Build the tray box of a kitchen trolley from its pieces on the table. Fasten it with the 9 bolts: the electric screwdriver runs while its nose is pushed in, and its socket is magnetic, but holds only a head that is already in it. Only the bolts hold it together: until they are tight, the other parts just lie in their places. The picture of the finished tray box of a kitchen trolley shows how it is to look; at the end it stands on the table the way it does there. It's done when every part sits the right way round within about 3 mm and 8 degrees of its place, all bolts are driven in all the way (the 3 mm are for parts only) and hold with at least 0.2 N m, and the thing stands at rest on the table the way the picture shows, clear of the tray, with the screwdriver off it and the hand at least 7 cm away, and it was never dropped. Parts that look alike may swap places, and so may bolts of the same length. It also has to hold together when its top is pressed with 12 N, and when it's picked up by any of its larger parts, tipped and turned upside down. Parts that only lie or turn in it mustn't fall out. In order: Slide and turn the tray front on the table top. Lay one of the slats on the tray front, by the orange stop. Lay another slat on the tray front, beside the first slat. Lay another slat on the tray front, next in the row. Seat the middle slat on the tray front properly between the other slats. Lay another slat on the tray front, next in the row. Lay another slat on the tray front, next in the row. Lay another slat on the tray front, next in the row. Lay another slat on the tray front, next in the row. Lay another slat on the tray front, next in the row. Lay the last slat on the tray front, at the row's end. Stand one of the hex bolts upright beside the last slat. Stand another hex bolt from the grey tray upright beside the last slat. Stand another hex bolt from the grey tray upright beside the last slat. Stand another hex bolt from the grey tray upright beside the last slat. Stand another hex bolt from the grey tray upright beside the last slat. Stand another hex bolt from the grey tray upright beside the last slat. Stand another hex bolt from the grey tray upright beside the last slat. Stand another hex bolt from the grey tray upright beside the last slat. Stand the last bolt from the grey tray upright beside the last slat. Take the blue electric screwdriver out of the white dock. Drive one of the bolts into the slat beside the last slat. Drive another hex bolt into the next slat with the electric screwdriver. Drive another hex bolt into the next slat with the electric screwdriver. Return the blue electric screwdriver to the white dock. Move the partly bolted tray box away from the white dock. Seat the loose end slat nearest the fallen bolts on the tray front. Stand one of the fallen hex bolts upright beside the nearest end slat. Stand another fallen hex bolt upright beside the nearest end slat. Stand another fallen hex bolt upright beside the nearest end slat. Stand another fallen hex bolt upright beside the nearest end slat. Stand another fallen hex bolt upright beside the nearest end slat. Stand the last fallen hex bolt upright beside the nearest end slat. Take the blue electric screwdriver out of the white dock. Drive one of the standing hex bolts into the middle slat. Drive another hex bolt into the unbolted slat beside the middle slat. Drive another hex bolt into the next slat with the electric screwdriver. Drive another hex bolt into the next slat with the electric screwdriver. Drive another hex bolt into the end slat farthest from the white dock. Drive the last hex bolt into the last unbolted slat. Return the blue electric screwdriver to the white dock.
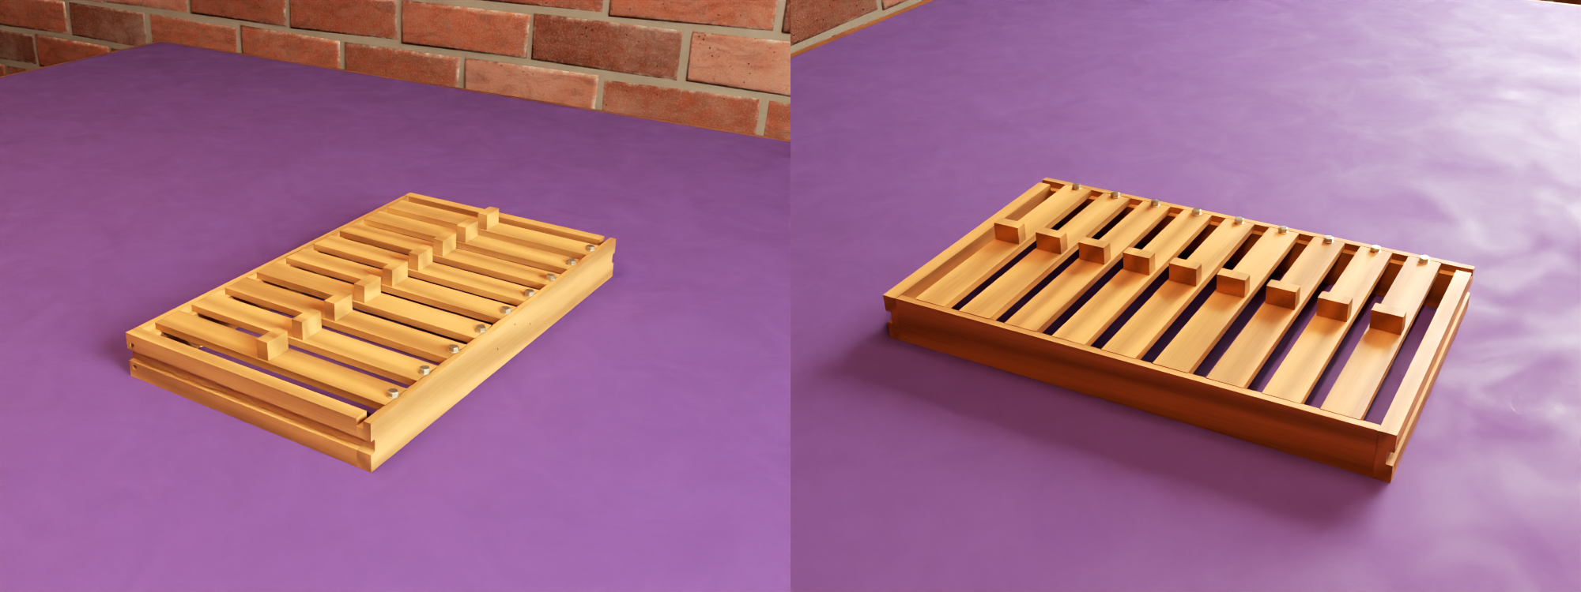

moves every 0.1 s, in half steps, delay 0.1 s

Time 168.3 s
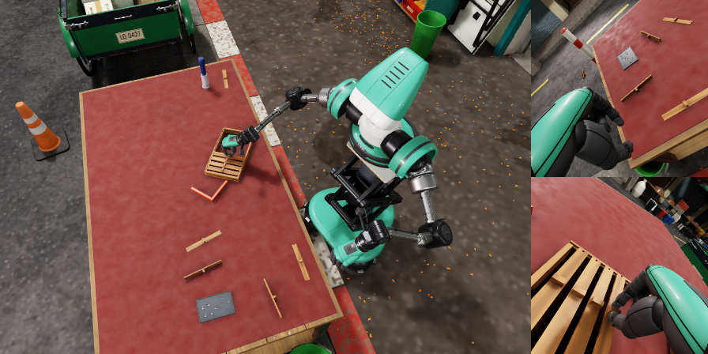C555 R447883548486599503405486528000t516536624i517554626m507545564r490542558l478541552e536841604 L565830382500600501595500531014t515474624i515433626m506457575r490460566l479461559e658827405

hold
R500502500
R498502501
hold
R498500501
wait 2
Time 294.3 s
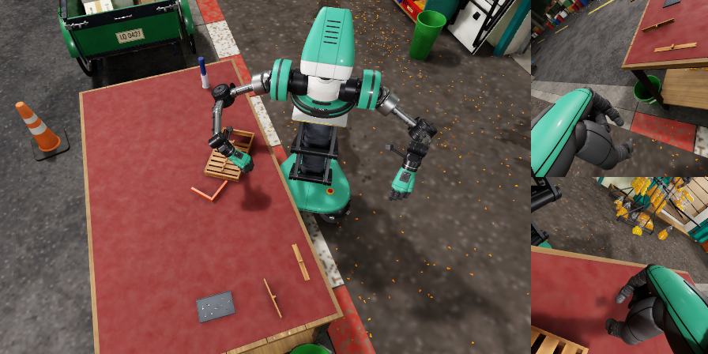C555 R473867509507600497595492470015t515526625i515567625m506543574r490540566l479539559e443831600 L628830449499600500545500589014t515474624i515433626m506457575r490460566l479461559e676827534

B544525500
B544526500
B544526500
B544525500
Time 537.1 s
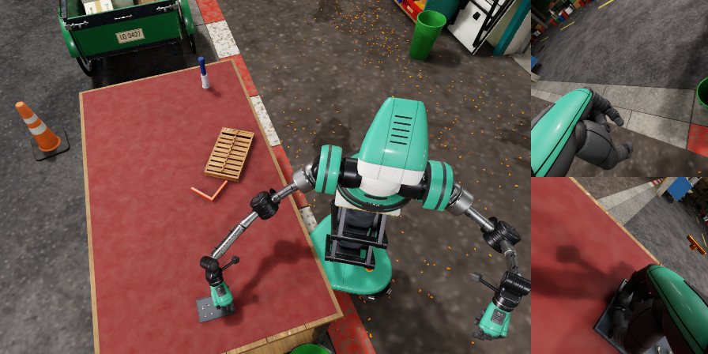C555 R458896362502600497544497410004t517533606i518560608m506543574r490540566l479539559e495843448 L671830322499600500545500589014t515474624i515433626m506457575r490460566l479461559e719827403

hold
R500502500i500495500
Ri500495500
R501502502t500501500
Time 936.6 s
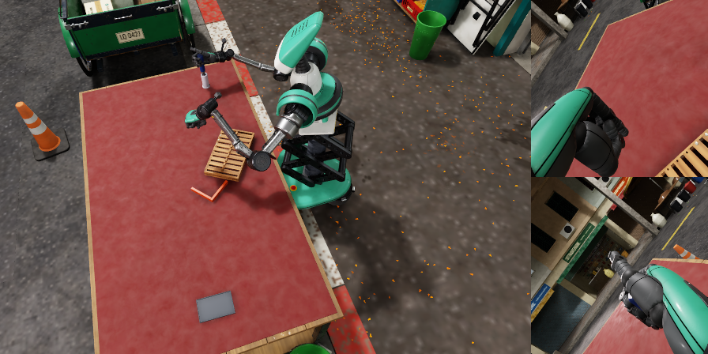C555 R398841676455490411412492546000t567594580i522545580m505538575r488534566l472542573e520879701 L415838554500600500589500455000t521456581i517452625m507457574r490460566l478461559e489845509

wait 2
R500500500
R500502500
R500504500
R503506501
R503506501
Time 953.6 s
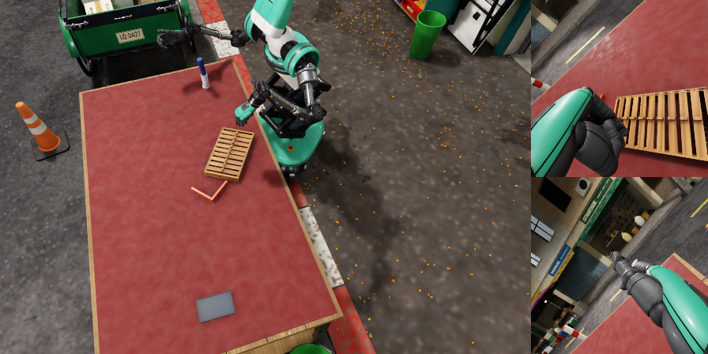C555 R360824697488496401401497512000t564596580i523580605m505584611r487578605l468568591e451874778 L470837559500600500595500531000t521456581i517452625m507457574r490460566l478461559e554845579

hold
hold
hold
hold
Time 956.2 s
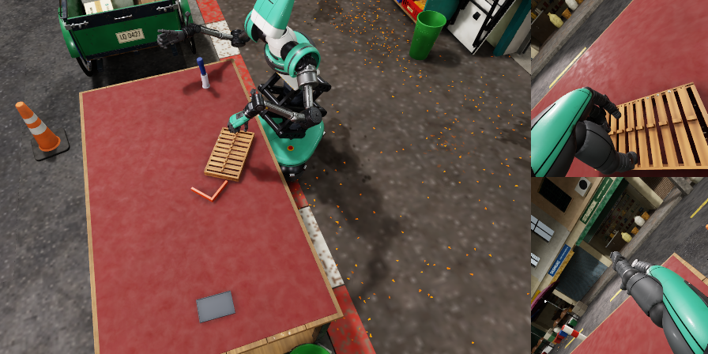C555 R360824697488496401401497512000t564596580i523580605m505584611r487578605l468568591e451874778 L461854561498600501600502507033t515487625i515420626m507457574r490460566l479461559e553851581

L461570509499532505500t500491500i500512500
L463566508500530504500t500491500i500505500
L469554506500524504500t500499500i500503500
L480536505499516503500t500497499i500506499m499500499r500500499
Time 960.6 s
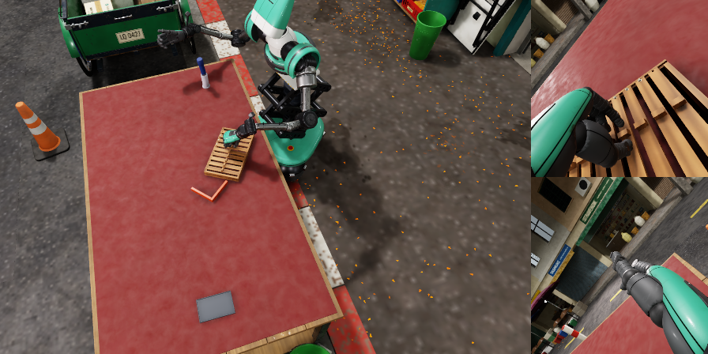C555 R360824697488496401401497512000t564596580i523580605m505584611r487578605l468568591e451874778 L451884563494600502597507477010t515471624i515436626m506457575r490460566l479461560e549863587

Lt500495500i501506500
Lt500496500i501506500
Lt500496500i501506500
Lt499495500i500506500
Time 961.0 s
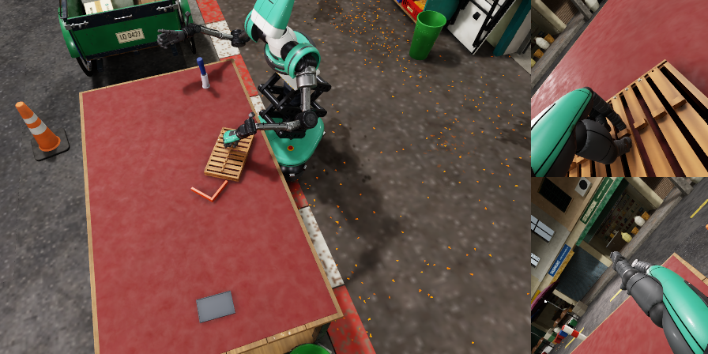C555 R360824697488496401401497512000t564596580i523580605m505584611r487578605l468568591e451874778 L451884563494600502597507477002t515467624i516443626m506457575r490460566l479461560e549863587

Lt500495500i500501500
Lt500495500i500500499
Lt500495498i501509497m500500499
Lt501486495i503518494m500500497r500500497l500500498
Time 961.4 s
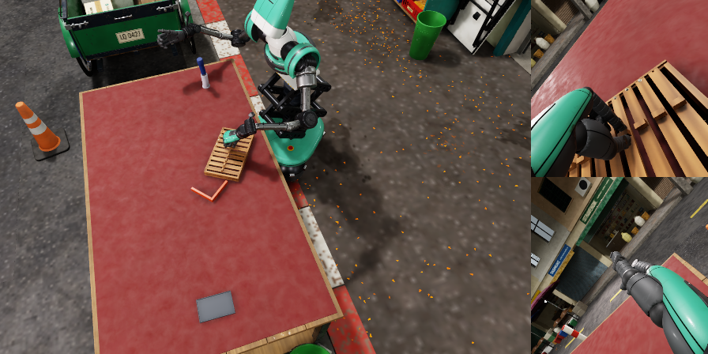C555 R360824697488496401401497512000t564596580i523580605m505584611r487578605l468568591e451874778 L451884563493600502597507477000t515464625i516445626m506457575r490460566l479461560e549863587

Lt503477490i505526488l501500497
Lt503474489i505527487m500500497r500500497
Lm500500497r500500497l501499497
Lm500500497r500500497
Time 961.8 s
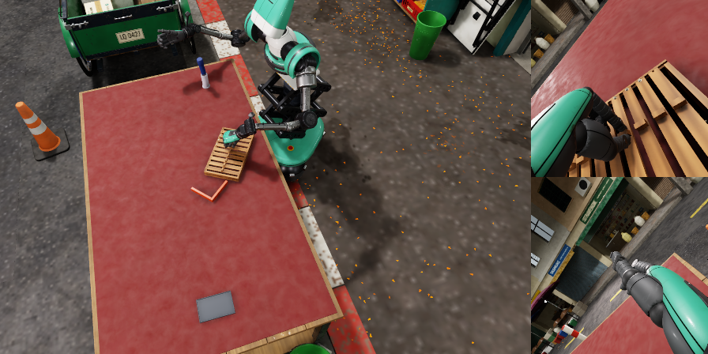C555 R360824697488496401401497512000t564596580i523580605m505584611r487578605l468568591e451874778 L451884563493600502597507477000t515463624i517447626m506457571r490460563l479461557e549863587

Lm500500497r500500497l500500498
Lm500500497r500500497l500500498
L502498499m500500497l500499498
L500494500m500500497r500499497l500499498
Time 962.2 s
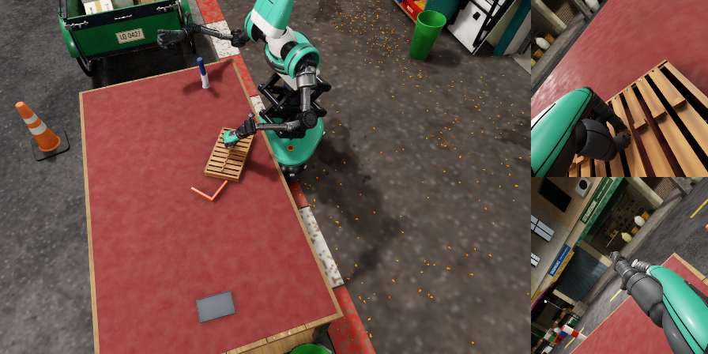C555 R360824697488496401401497512000t564596580i523580605m505584611r487578605l468568591e451874778 L451884563493600502597507477000t515463624i517446626m506457567r490460559l479460554e549863587

L500492500m500500497l500499498
L500488500m500499498
L500488500m500499498r499499499l500499499
L501488502m500499499
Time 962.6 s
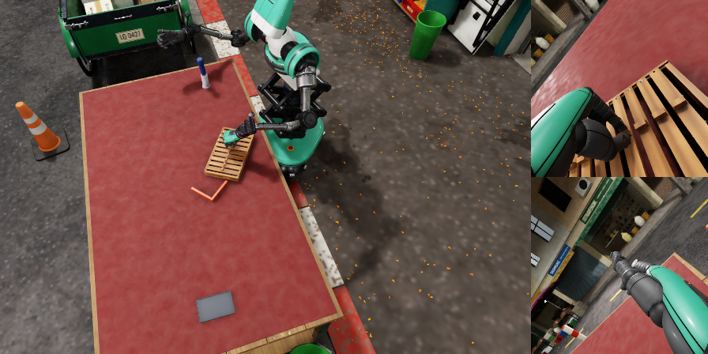C555 R360824697488496401401497512000t564596580i523580605m505584611r487578605l468568591e451874778 L451883563494600502597507478000t515463624i517447626m506456564r490459557l478459551e549863587

L501488502r500499499
L500488500t503475489r500498499
L500488500
L501490502
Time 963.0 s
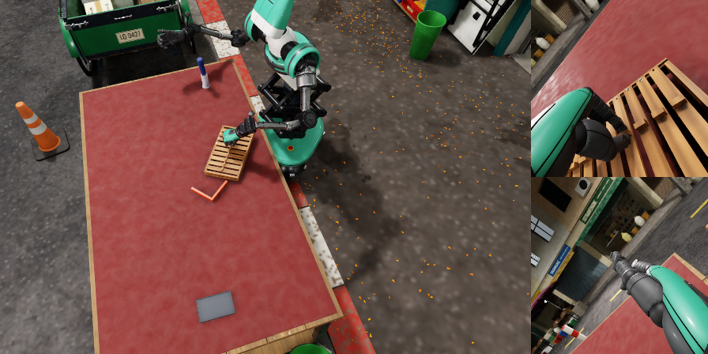C555 R360824697488496401401497512000t564596580i523580605m505584611r487578605l468568591e451874778 L451881563494600502597507477000t515463624i517447626m506455563r490457556l478458551e548862586

hold
L500496500
hold
hold
hold
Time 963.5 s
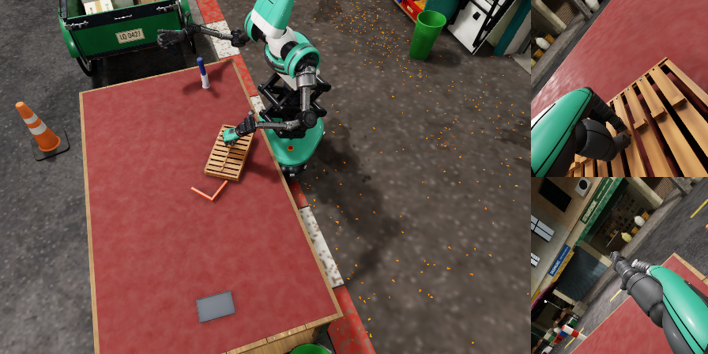C555 R360824697488496401401497512000t564596580i523580605m505584611r487578605l468568591e451874778 L451880563494600502597507477000t515463624i517447626m506455563r490457556l478458551e548862586

hold
hold
hold
hold
hold
Lt504475489
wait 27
L501498502500498500500
L504498502500496500500
L505498504500494500500
L507498505500492500500
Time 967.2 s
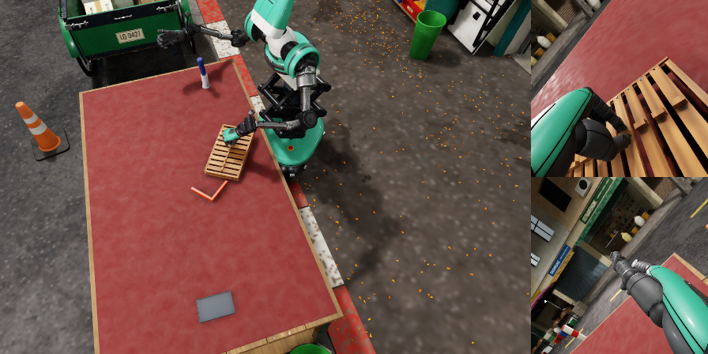C555 R360824697488496401401497512000t564596580i523580605m505584611r487578605l468568591e451874778 L451880563494600502598507479000t516463624i517447626m506455563r490457556l478458551e549862586

L507496505500490500500
L507496505500490500500
L507498505500490500500t505475489
L507498505498488501500
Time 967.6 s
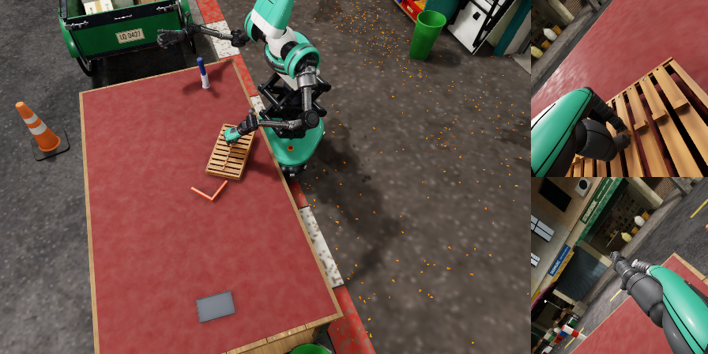C555 R360824697488496401401497512000t564596580i523580605m505584611r487578605l468568591e451874778 L452880564493600502599507486000t515463624i517447626m506455563r490457556l478458551e551863587

L507498508500488500500
L507498508500488500500
L507498505500488500500
L507496505500490500500
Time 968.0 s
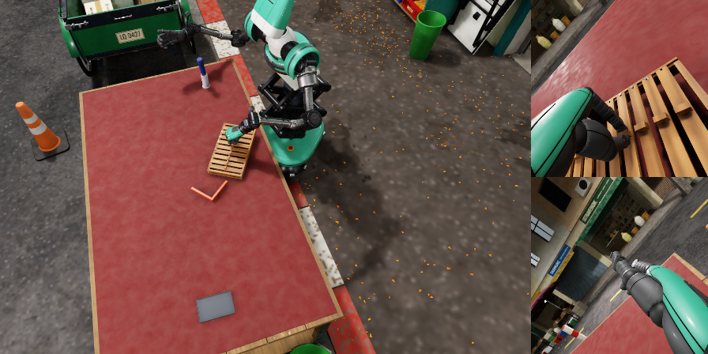C555 R360824697488496401401497512000t564596580i523580605m505584611r487578605l468568591e451874778 L454880566493600501600507495000t515463624i517447626m506455563r490457556l478458551e555863587

L507496505500490500500t506475489
L508498507500488500500
L508498507500488500500t507475489
L507498505500488500500
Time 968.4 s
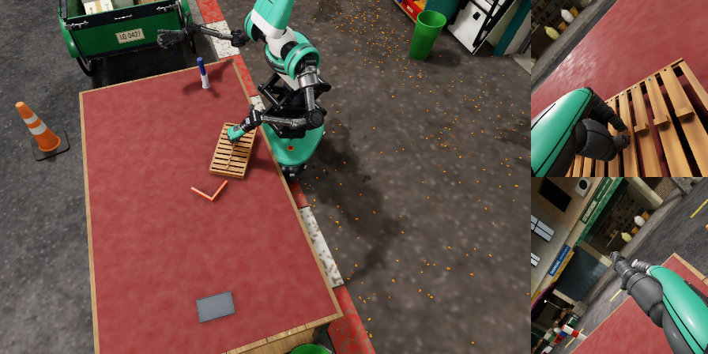C555 R360824697488496401401497512000t564596580i523580605m505584611r487578605l468568591e451874778 L455880567493600501600507503000t514463624i517447626m506455563r490457556l478458551e557863588

L506498503500488500500
L506498503500490500500
L506496503500490500500
L509498499499490498500t508475489
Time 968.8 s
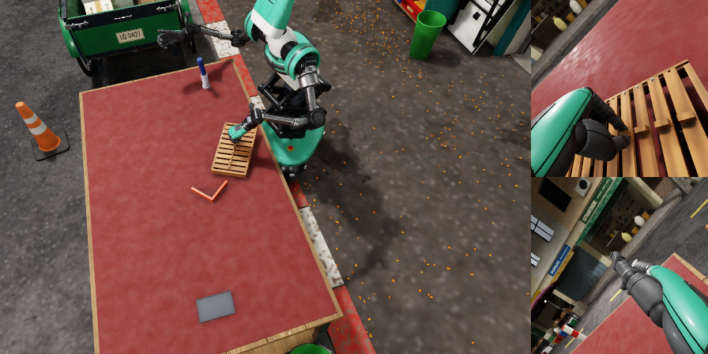C555 R360824697488496401401497512000t564596580i523580605m505584611r487578605l468568591e451874778 L457880567493600500599507512000t514463624i517447626m506455563r490457556l478458551e560864588

L510498497499490498500
L509498495500490500500
L507498496500492500500i504526488
L509498495500492500500t509474489
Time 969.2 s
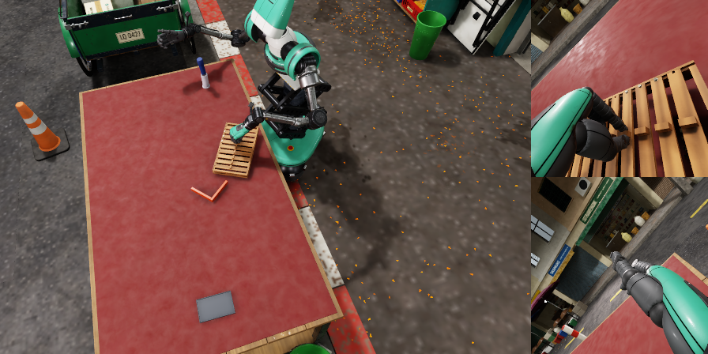C555 R360824697488496401401497512000t564596580i523580605m505584611r487578605l468568591e451874778 L459880567494600500598506519000t513463624i517447626m506455563r490457556l478458551e562864589

L509498495498490501500
L509498495500490500500t510474489
L510498497500492500500
L509498495500492500500
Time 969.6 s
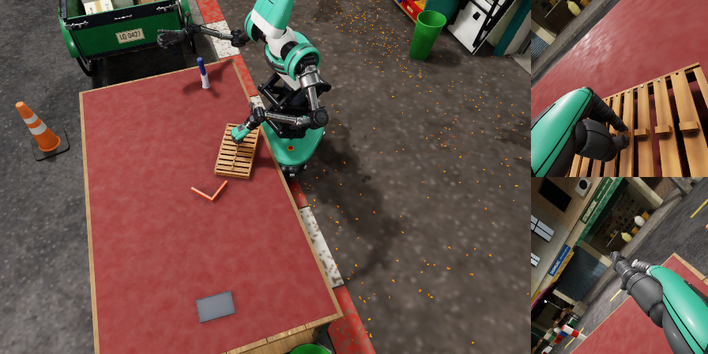C555 R360824697488496401401497512000t564596580i523580605m505584611r487578605l468568591e451874778 L460880566493600499597506525000t513463624i517447626m506455563r490457556l478458551e563864589

L509496495500490500500
L507496496500490500500t511474489i504525488
L505498497500492500500
L505498497t511474488
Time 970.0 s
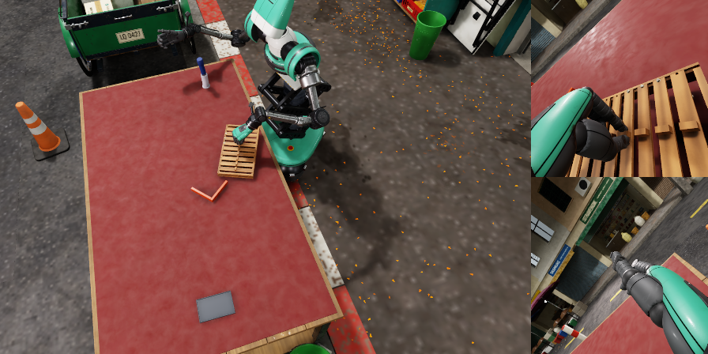C555 R360824697488496401401497512000t564596580i523580605m505584611r487578605l468568591e451874778 L462880565493600499595507531000t513463624i517447626m506455563r490457556l478458551e565863589

Lt511474488
L502498499500498500500
hold
Lt511474488
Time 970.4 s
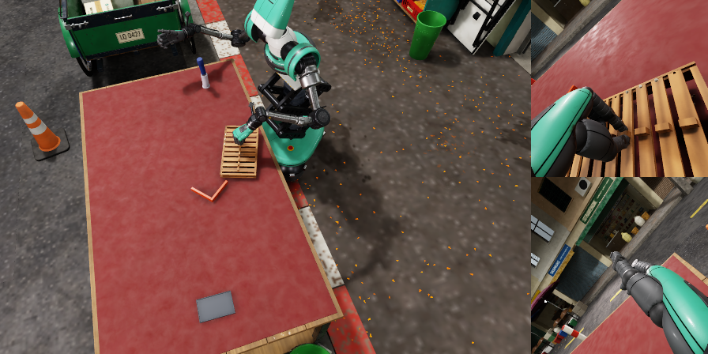C555 R360824697488496401401497512000t564596580i523580605m505584611r487578605l468568591e451874778 L462880564493600499594507533000t514463624i517447626m506455563r490457556l478458551e565863589

hold
hold
Lt511474488
hold
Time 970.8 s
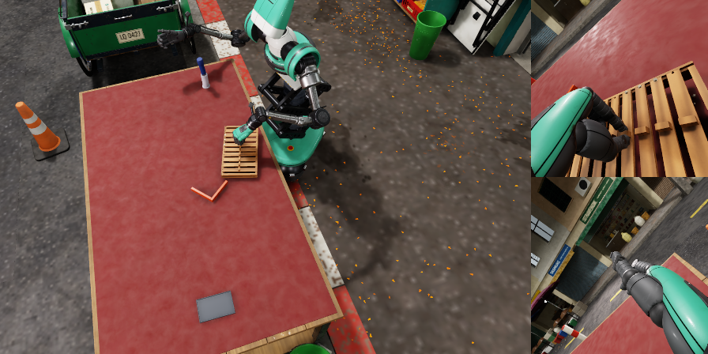C555 R360824697488496401401497512000t564596580i523580605m505584611r487578605l468568591e451874778 L462880564493600499594507533000t514463624i517447626m506455563r490457556l478458551e565863590

Lt511474488
hold
Lt511474488
hold
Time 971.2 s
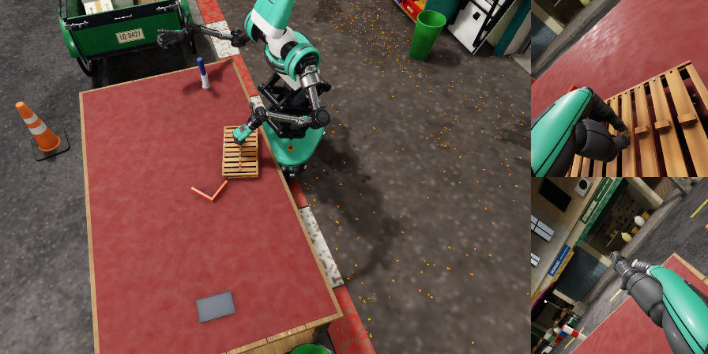C555 R360824697488496401401497512000t564596580i523580605m505584611r487578605l468568591e451874778 L462880564493600499594507533000t515463624i517447626m506455563r490457556l478458551e565863590

Lt511474488
hold
hold
hold
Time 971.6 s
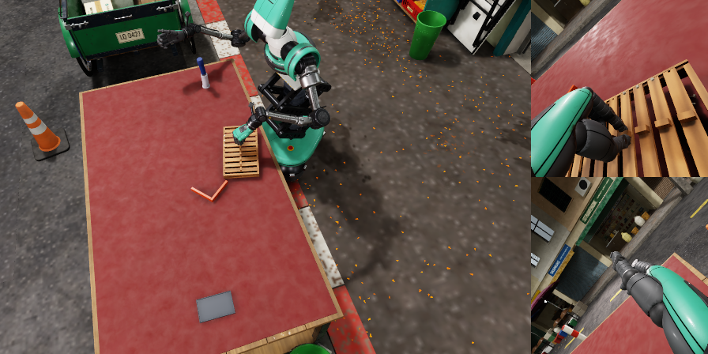C555 R360824697488496401401497512000t564596580i523580605m505584611r487578605l468568591e451874778 L462880564493600499594507533000t515463624i517447626m506455563r490457556l478458551e565863590

Lt511474488
hold
hold
hold
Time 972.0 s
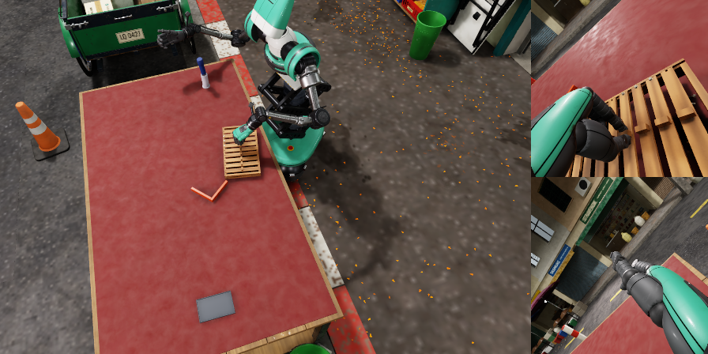C555 R360824697488496401401497512000t564596580i523580605m505584611r487578605l468568591e451874778 L462880564493600499594507533000t516463624i517447626m506455563r490457556l478458551e565863590

hold
hold
hold
hold
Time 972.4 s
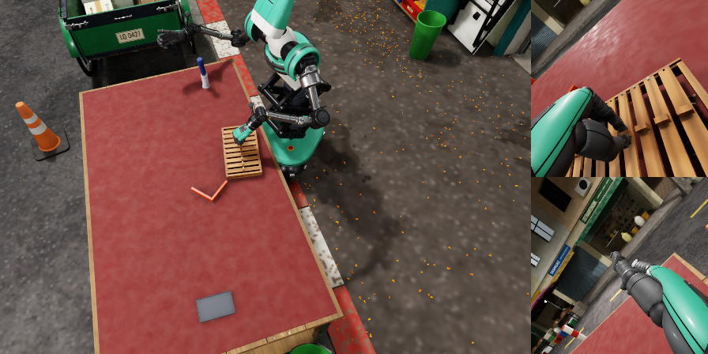C555 R360824697488496401401497512000t564596580i523580605m505584611r487578605l468568591e451874778 L462880564493600499594507533000t516464624i517447626m506455563r490457556l478458551e565863590

Li504524488
hold
hold
hold
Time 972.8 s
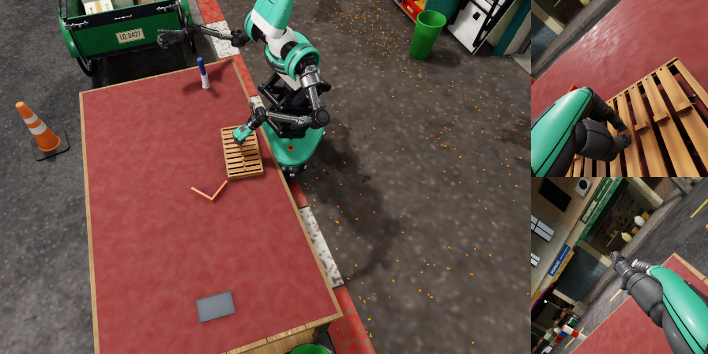C555 R360824697488496401401497512000t564596580i523580605m505584611r487578605l468568591e451874778 L462880564493600499594507533000t517463624i517447626m506455563r490457556l478458551e565863590

hold
hold
hold
hold
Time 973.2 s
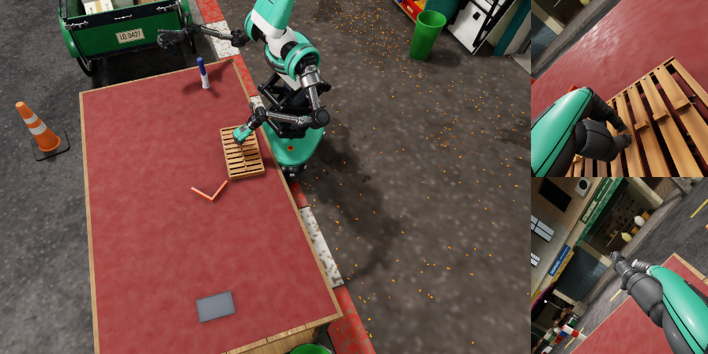C555 R360824697488496401401497512000t564596580i523580605m505584611r487578605l468568591e451874778 L462880564493600499594507533000t517463624i517447626m506455563r490457556l478458551e565863590

Lt508474489
hold
hold
hold
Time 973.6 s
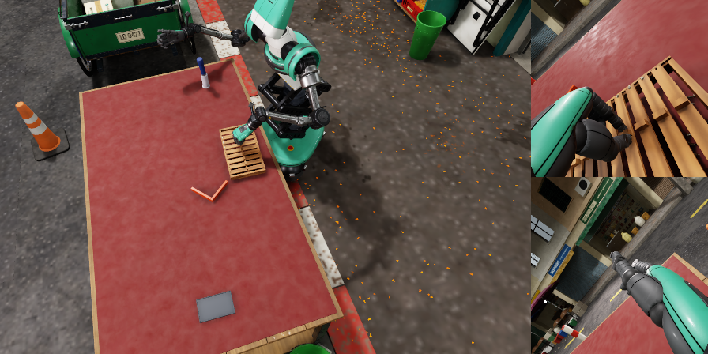C555 R360824697488496401401497512000t564596580i523580605m505584611r487578605l468568591e451874778 L462880564493600499594507533000t517463624i517447626m506455563r490457556l478458551e565863590

hold
L501498502
L499498503
L499498505
L498498508500498500500i504525488
L500498512
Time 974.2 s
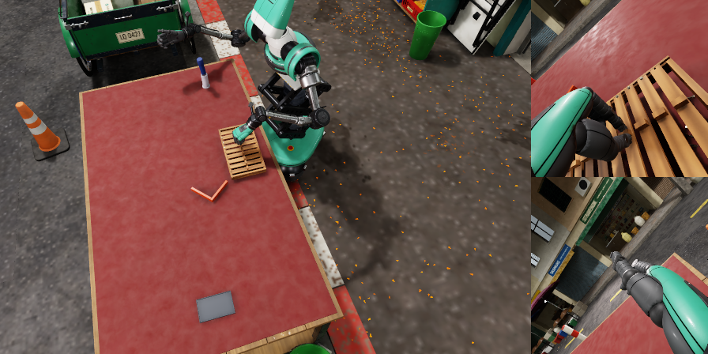C555 R360824697488496401401497512000t564596580i523580605m505584611r487578605l468568591e451874778 L462880565493600499594507533000t518463624i517447626m506455563r490457556l478458551e565864590

L499498514500498500500
L499498514t507474488
L499498514499498498500
L499498514
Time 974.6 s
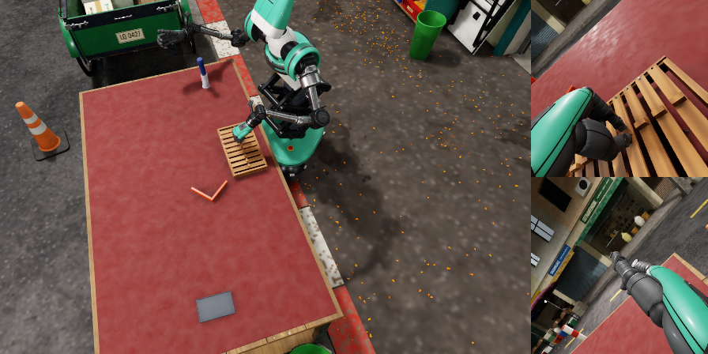C555 R360824697488496401401497512000t564596580i523580605m505584611r487578605l468568591e451874778 L462880568494600499594507534000t518463624i517447626m506455563r490457556l478458551e565864590

L497496515500498500500
L497496515
L499498514500496500500t506474489
L499498514
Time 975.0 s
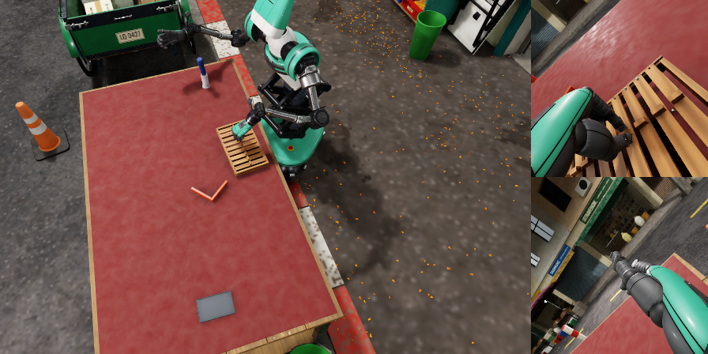C555 R360824697488496401401497512000t564596580i523580605m505584611r487578605l468568591e451874778 L461880571494600498593506536000t518463624i517447626m506455563r490457556l478458551e565865590

L499496514500498500500t505474489
L498496513500498500500
L498498513
L499498510
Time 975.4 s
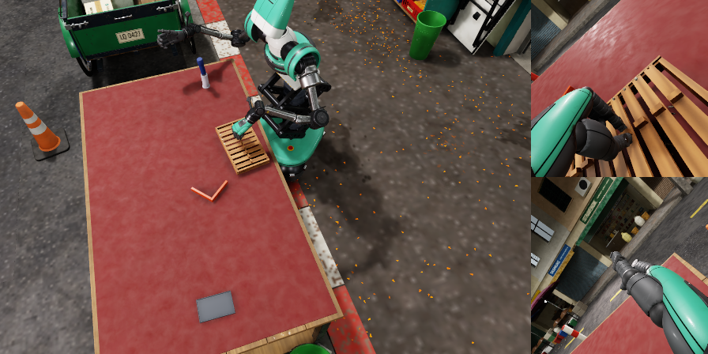C555 R360824697488496401401497512000t564596580i523580605m505584611r487578605l468568591e451874778 L461880573494600498593506537000t518463624i517447626m506455563r490457556l478458551e564865590

hold
L499498503
Lt504474488
hold
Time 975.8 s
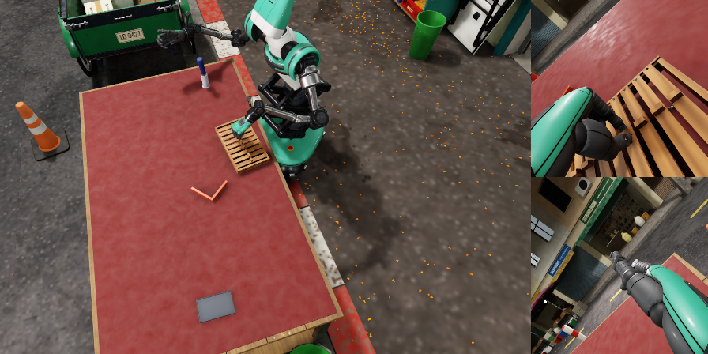C555 R360824697488496401401497512000t564596580i523580605m505584611r487578605l468568591e451874778 L460880575494600498593506537000t518463624i517447626m506455563r490457556l478458551e564865591

hold
Li505526488
Lt504475489
hold
hold
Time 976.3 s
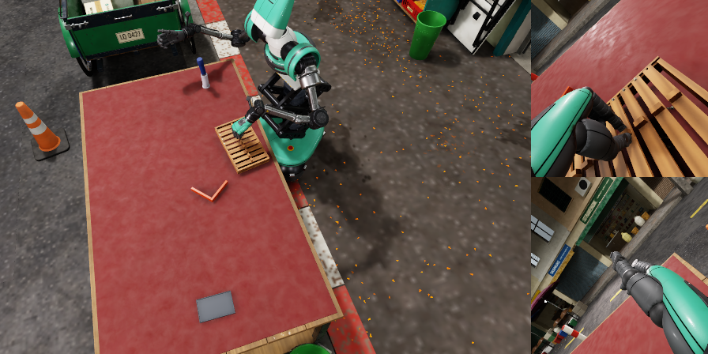C555 R360824697488496401401497512000t564596580i523580605m505584611r487578605l468568591e451874778 L460880575494600498593506537000t518462624i516446626m506455563r490457556l478458551e564865591

Lt504475489
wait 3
Lt503475489
hold
hold
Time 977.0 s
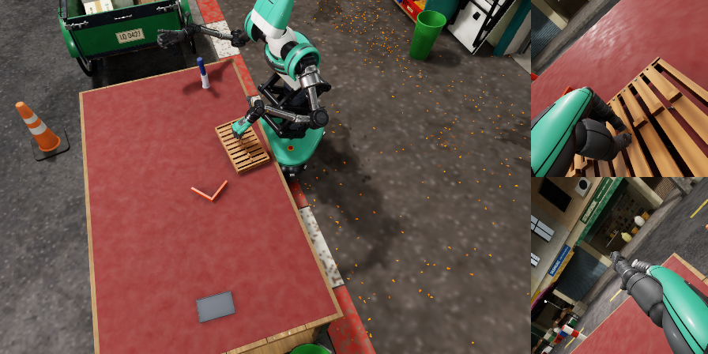C555 R360824697488496401401497512000t564596580i523580605m505584611r487578605l468568591e451874778 L460880575494600498593506537000t517462624i516446626m506455563r490457556l478458551e564865591

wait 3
Li505527487
hold
hold
Lt503476489i505527487
hold
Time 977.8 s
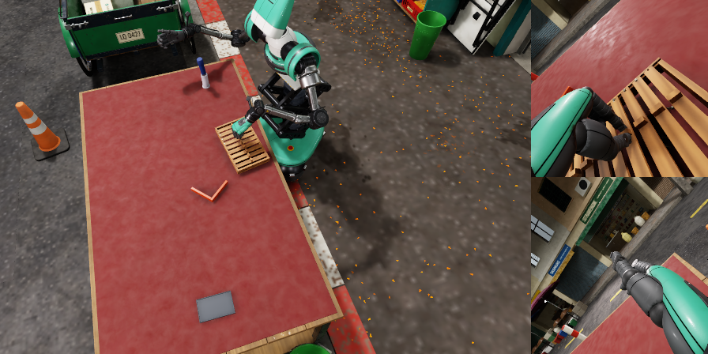C555 R360824697488496401401497512000t564596580i523580605m505584611r487578605l468568591e451874778 L460880575494600498593506537000t517462624i517446626m506455563r490457556l478458551e564865591

hold
Lt502475489
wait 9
Lt502475489
hold
hold
L501498497
L501498495
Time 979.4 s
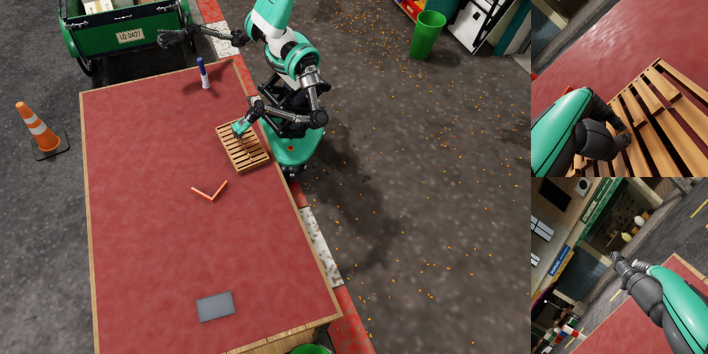C555 R360824697488496401401497512000t564596580i523580605m505584611r487578605l468568591e451874778 L460880575494600498593506537000t517463624i516446626m506455563r490457556l478458551e564865591

L503498489t501475489
L504498486500502500500
L504498484
L506498483500504500500
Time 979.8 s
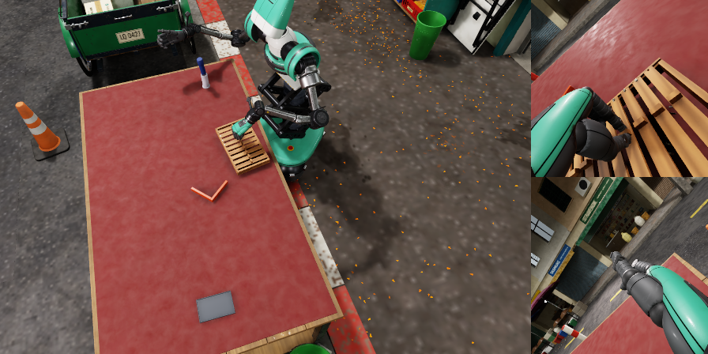C555 R360824697488496401401497512000t564596580i523580605m505584611r487578605l468568591e451874778 L461880572494600498593506537000t516463624i516446626m506455563r490457556l478458551e564865590

L508498482
L508498482498504501500
L506498483
L506498483500502500500
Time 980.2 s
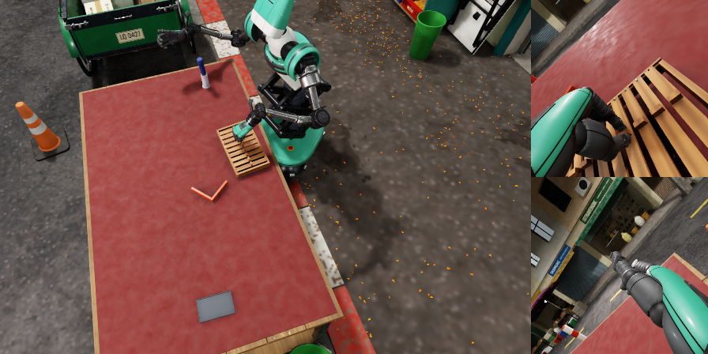C555 R360824697488496401401497512000t564596580i523580605m505584611r487578605l468568591e451874778 L462880569494600498594507534000t516463624i516446626m506455563r490457556l478458551e566864590

L505498481500502500500
L505498481500504500500
L506498483
L506498483500504500500i505528487
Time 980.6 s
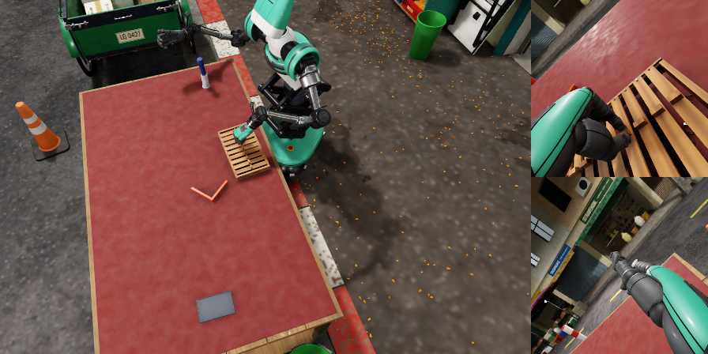C555 R360824697488496401401497512000t564596580i523580605m505584611r487578605l468568591e451874778 L463880564494600498594506532000t516463624i516446626m506455563r490457556l478458551e567863590

L508498482
L505496481500502500500
L505498481500504500500
L506498483
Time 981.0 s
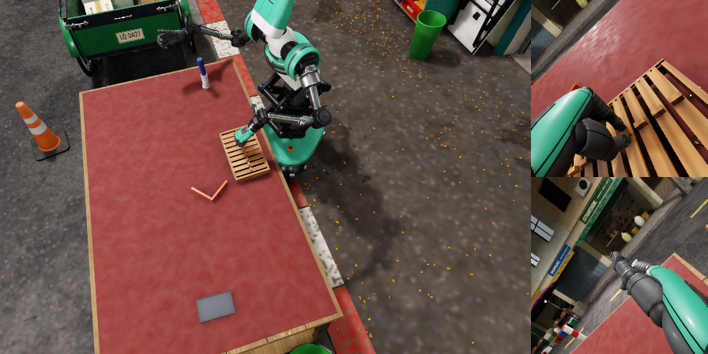C555 R360824697488496401401497512000t564596580i523580605m505584611r487578605l468568591e451874778 L465880560494600498595506530000t516463624i517446626m506455563r490457556l478458551e567862589

L508498482500502500500
L505496481500504500500
L505496481
L505498481500502500500
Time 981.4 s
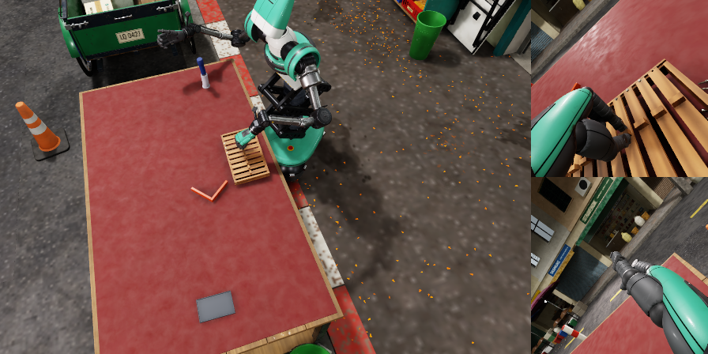C555 R360824697488496401401497512000t564596580i523580605m505584611r487578605l468568591e451874778 L466880556494600499596506528000t516463624i517446626m506455563r490457556l478458551e567861589

L506498483500502500500
L504498484498504501500i505528486
L504498486
L505498488500502500500
